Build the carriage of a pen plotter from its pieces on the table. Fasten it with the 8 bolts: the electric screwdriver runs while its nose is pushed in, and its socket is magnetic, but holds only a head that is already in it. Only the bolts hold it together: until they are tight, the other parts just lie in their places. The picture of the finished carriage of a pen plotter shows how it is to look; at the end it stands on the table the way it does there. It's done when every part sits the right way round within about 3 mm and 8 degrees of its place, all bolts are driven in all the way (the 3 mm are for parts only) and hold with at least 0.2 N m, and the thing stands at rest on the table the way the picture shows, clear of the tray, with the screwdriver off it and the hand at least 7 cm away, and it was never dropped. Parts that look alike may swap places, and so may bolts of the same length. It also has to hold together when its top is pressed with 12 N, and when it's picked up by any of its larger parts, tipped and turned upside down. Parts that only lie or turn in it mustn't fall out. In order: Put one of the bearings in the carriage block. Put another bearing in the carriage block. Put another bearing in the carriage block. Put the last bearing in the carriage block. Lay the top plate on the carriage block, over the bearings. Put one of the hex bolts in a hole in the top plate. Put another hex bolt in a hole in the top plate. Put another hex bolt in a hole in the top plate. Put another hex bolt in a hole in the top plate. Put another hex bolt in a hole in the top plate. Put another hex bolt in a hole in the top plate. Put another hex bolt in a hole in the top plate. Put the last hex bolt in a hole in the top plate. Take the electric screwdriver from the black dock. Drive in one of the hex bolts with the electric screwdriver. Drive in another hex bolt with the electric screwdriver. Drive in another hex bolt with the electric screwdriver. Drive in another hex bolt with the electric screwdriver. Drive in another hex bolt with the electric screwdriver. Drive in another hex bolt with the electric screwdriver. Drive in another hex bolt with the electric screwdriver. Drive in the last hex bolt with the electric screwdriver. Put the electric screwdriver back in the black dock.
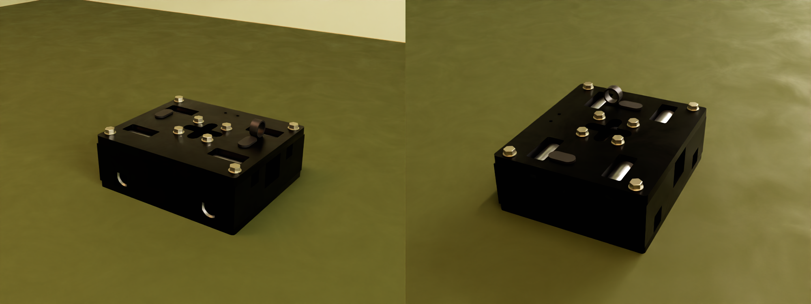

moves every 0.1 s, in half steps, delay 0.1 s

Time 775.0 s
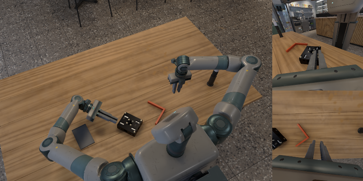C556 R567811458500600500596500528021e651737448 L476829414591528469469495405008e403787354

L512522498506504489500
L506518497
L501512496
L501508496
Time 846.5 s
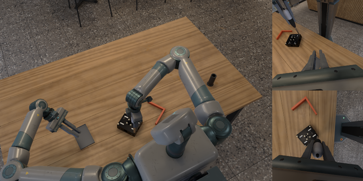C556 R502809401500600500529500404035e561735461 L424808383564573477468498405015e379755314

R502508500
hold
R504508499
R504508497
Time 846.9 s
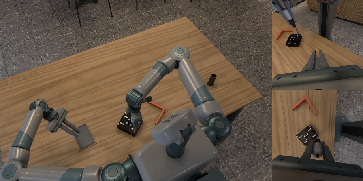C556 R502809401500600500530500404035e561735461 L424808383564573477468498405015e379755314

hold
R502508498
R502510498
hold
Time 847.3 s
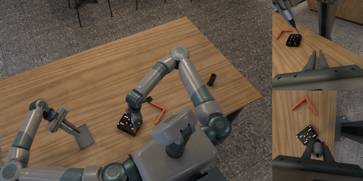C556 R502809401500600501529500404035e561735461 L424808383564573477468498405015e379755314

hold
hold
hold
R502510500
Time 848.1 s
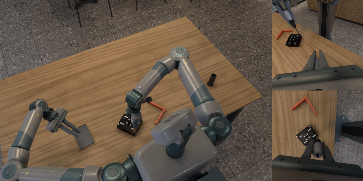C556 R502810401500600500530500404035e561735461 L424808383564573477468498405015e379755314

hold
hold
hold
hold
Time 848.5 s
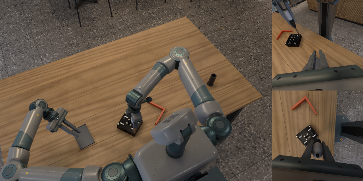C556 R502810401500600500530500404035e561735461 L424808383564573477468498405015e379755314

hold
hold
hold
hold
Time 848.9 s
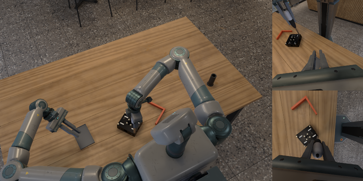C556 R502810401500600500531500405035e561735461 L424808383564573477468498405015e379755314

R502506498
hold
hold
hold
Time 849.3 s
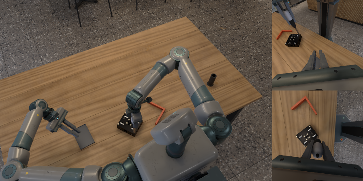C556 R502810401500600500530500404035e561735461 L424808383564573477468498405015e379755314

hold
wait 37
R502496500e504496501
R502486500
R499472506
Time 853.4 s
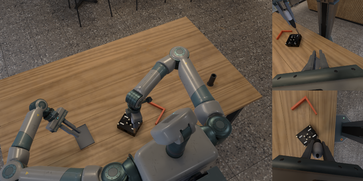C556 R502810401500600500530500404035e561735461 L424808383564573477468498405015e379755314

R496464515
R485460537
R476470554
R473486561
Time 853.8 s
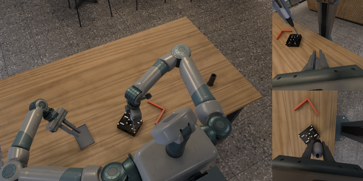C556 R500805405500600500530500404035e563732461 L424808383564573477468498405015e379755314

R474498554
R483504537
R492506517
R499504504
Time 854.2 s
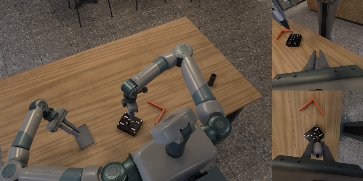C556 R496805413500600500530500404035e565732462 L424808383564573477468498405015e379755313

hold
R502498500
hold
hold
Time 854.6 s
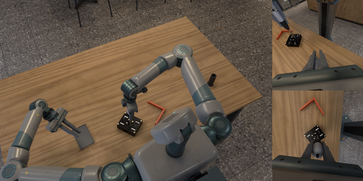C556 R496806413500600500529500404035e565732462 L424808383564573477468498405015e379755313

hold
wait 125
R502500500
R504502499
R504504499
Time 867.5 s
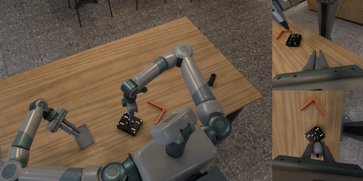C556 R496806413500600500529500404035e565733462 L424808383564573477468498405015e379755313

R504506499
R502508500
R502508500
R502510500
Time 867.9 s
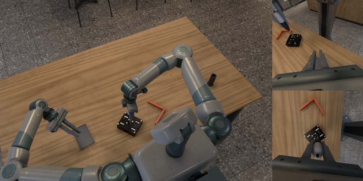C556 R496807414500600500529500404035e565733462 L424808383564573477468498405015e379755313

R504510497
hold
R504510497
hold
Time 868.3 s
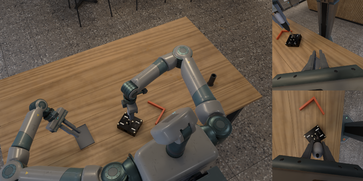C556 R496808413500600500529500404035e565734462 L424808383564573477468498405015e379755313

hold
hold
R504508497
hold
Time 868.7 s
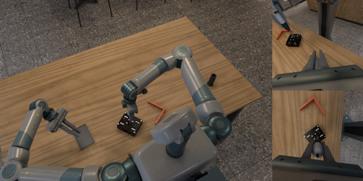C556 R496809413500600500529500404035e565734462 L424808383564573477468498405015e379755314

hold
hold
hold
R504508497
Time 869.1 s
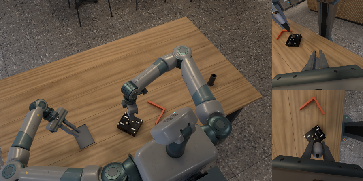C556 R496809413500600500530500404035e565735462 L424808383564573477468498405015e379755314

hold
R504508497
R504508499498500500500
hold
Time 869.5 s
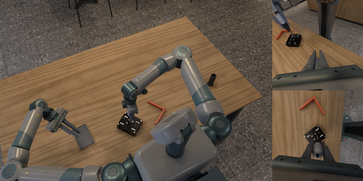C556 R496809413500600501530501404035e565735462 L424808383564573477468498405015e379755314

R502508500
hold
R502508498
hold
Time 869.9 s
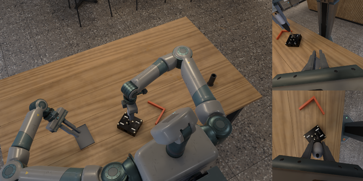C556 R496810414500600500529500404035e565735462 L424808383564573477468498405015e379755314

hold
R504508497
hold
R504510497
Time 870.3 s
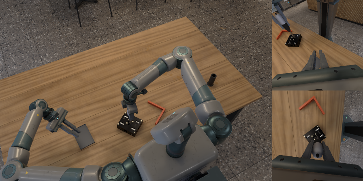C556 R496810414500600500529500404035e565735462 L424808383564573477468498405015e379755314

hold
hold
hold
hold
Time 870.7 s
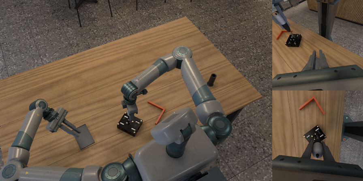C556 R496810414500600500529500404035e565736462 L424808383564573477468498405015e379755314

hold
hold
hold
hold
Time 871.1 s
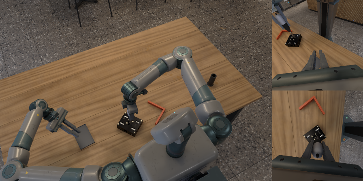C556 R496810414500600500530500404035e565736462 L424808383564573477468498405015e379755314

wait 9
R502504498
R502496498
R504484499
R507472503
R510466511
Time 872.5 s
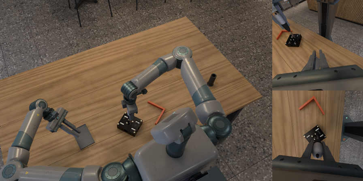C556 R496809414500600500530500404035e565735462 L424808383564573477468498405015e379755314

R515462522
R520472527e531480505
R521488529
R517500522
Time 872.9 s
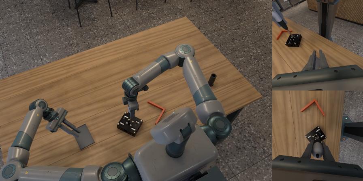C556 R497805416500600500529500404035e569732463 L424808383564573477468498405015e379755313

R510504515
R505504507
hold
hold
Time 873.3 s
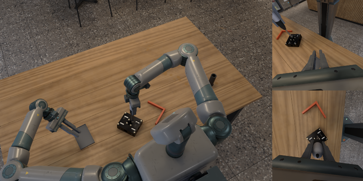C556 R499805420500600500529500404035e572732464 L424808383564573477468498405015e379755313

hold
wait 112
R504498497
R504500497
R501504496
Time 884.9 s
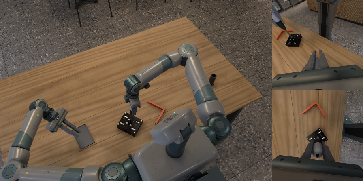C556 R499806420500600500529500404035e572732464 L424808383564573477468498405015e379755313

R502506498
R502506498
R502508500
R504510499
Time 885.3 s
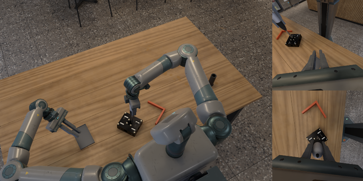C556 R499807419500600500529500404035e572733464 L424808383564573477468498405015e379755313

R504514499
R502516500
R502514500
R502510500
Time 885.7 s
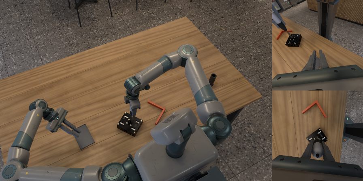C556 R499808420500600500529500404035e572734464 L424808383564573477468498405015e379755313

hold
hold
hold
R504508497
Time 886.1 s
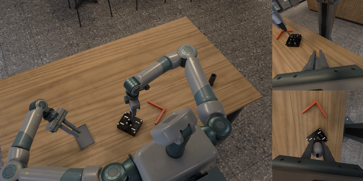C556 R499809420500600500529500404035e572734464 L424808383564573477468498405015e379755313

hold
R504508497
hold
R504508497
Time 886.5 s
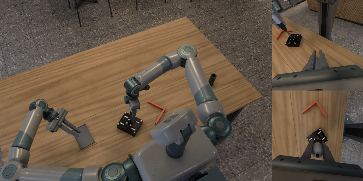C556 R499809420500600500529500404035e572735464 L424808383564573477468498405015e379755314

hold
R502508498
hold
R502510498
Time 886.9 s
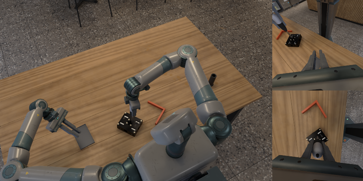C556 R499809420500600500530500404035e572735464 L424808383564573477468498405015e379755314

hold
hold
hold
hold
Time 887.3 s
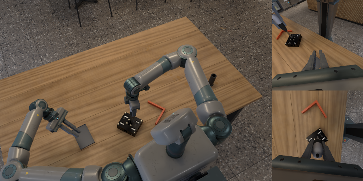C556 R499809420500600500529500404035e571735464 L424808383564573477468498405015e379755314

hold
R504510497
hold
hold
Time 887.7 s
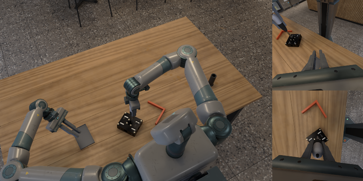C556 R499809420500600500530500404035e571735464 L424808383564573477468498405015e379755314

hold
hold
hold
hold
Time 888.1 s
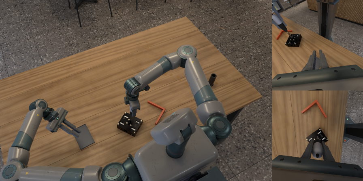C556 R499810420500600500530500404035e571735464 L424808383564573477468498405015e379755314

hold
hold
hold
hold
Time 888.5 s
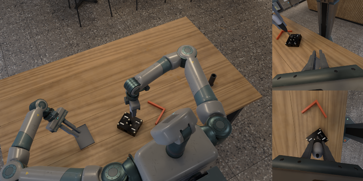C556 R499810420500600500530500404035e571735464 L424808383564573477468498405015e379755314

hold
hold
hold
hold
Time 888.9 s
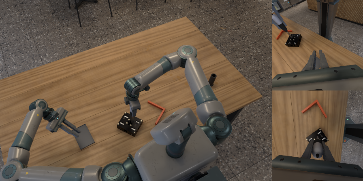C556 R499810420500600500530500405035e572735464 L424808383564573477468498405015e379755313

hold
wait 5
R502500500
R502492500
R500478500
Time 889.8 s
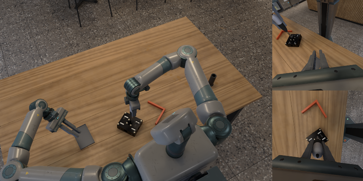C556 R499810420500600500530500404035e572735464 L424808383564573477468498405015e379755313

R496466501
R485462506
R473464512
R470482515
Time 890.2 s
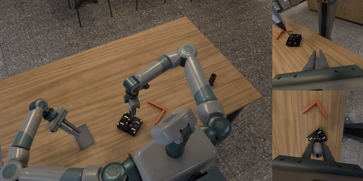C556 R498806420500600500530500404035e571733463 L424808383564573477468498405015e379755313

R472496514
R481504511500500502500
R491506505
hold
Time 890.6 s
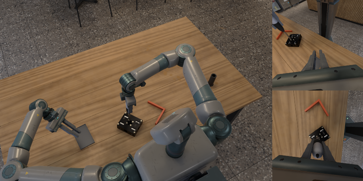C556 R493805422500600499530499404035e568732463 L424808383564573477468498405015e379755313

hold
R502498500
hold
hold
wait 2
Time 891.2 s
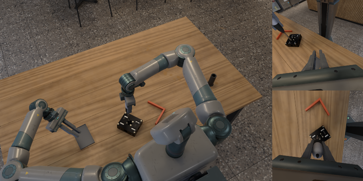C556 R493806423500600500530500404035e568733463 L424808383564573477468498405015e379755313

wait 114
R506500497
R506502497
R506504499
R504506499
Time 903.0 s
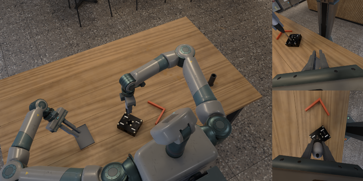C556 R493806423499600500530500404035e568733463 L424808383564573477468498405015e379755313

R504506499
R504508499
R504514499
R504516499
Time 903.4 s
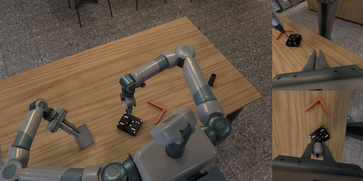C556 R493807423499600500530500404035e568734463 L424808383564573477468498405015e379755313

R504516499
R502512498
hold
R502508498
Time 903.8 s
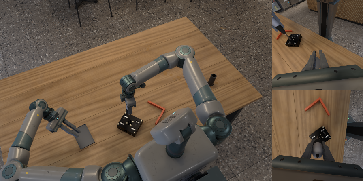C556 R493808423500600500530500404035e568735463 L424808383564573477468498405015e379755313

hold
hold
hold
R504508497
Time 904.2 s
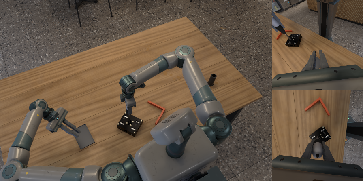C556 R493809423500600500530500404035e568735463 L424808383564573477468498405015e379755314

hold
R504508497e502502500
Le501494504
R504508499
